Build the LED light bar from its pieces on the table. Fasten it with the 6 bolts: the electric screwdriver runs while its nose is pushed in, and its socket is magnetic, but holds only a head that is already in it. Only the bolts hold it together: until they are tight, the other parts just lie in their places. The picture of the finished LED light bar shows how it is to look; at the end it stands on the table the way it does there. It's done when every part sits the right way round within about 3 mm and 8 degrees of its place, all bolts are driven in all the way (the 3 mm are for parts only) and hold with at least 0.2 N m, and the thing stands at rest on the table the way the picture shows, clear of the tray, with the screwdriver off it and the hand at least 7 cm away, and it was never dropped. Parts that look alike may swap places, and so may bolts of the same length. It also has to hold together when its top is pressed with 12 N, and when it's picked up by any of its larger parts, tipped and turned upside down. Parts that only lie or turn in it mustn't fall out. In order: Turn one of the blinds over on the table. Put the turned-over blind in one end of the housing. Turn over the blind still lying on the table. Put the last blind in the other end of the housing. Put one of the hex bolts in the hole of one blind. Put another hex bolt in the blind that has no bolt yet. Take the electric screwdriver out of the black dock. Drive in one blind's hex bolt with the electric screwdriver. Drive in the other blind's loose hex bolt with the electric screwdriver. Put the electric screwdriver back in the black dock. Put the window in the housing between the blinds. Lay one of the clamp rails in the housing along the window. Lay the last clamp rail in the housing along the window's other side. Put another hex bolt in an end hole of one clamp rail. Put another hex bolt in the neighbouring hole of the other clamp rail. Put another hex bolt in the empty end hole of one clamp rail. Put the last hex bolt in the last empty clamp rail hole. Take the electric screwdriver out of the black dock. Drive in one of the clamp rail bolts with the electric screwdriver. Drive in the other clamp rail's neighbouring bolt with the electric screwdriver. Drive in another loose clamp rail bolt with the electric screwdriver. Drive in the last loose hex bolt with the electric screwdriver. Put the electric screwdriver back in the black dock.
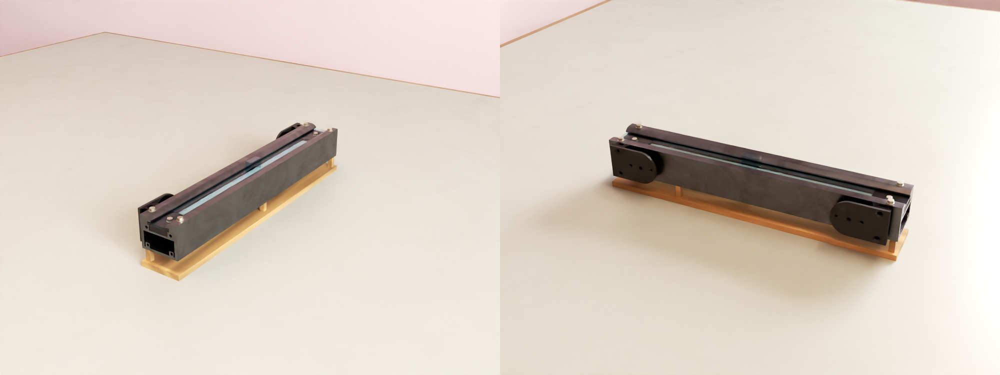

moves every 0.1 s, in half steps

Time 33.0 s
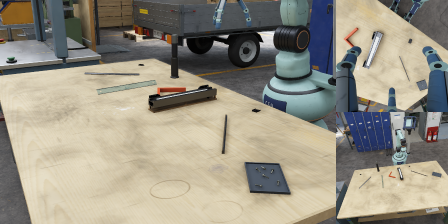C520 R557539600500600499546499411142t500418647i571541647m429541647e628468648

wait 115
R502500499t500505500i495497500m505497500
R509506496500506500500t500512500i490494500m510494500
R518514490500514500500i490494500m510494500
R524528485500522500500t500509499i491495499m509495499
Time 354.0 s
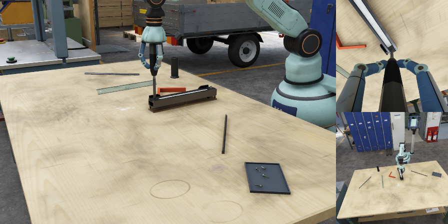C520 R486576586497600498446497416024t500481646i517510646m483511646e571504610

R500514500t501527484
R500514500t501527484
Rt501527485i465478471m533482475
R498514501t501527485
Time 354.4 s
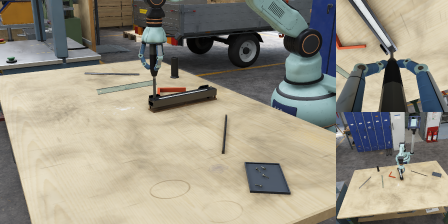C520 R486576587497600498446497416024t500481646i518510646m483511646e571504610

Rt501527485
Rt501527485
R500512500t501527485
Rt501527484
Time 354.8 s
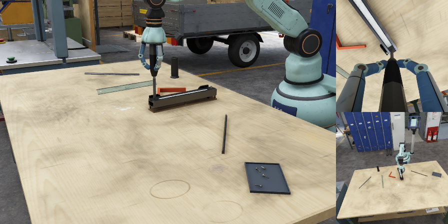C520 R486577587497600498446497416024t500481646i518510646m483511646e571504610

Rt501527485
Rt501527485
Rt501527485
R500512500t501527484
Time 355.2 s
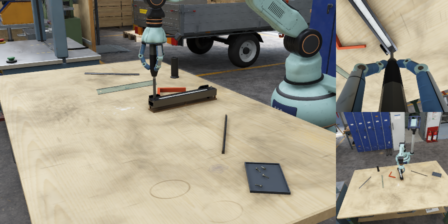C520 R486577587497600498446497416024t500481646i518510646m483511646e571504610

Rt501527484
R499512498t501527485
Rt501527484
Rt501527484
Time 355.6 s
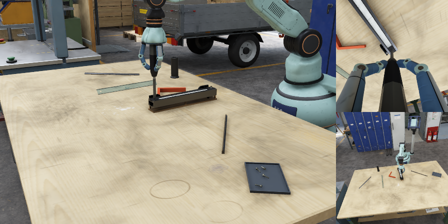C520 R486577586497600498446497416024t500481646i518510646m483511646e571504610

Rt501527484
Rt501527484
Rt501527484
Rt501527484
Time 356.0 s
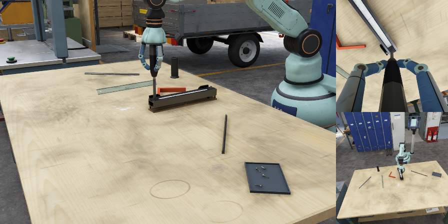C520 R486577586497600498446497416024t500481646i518510646m483511646e571504610

R500514500t501527484
R501522502t501527484
R501530502t501527484
R500534500t500528483i464480472m533480474
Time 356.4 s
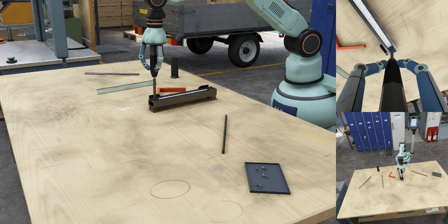C520 R487577587496600498446496416024t500481646i518510646m483511646e571503610

R499538498
R499542498
R497544499i465479472
R497544497
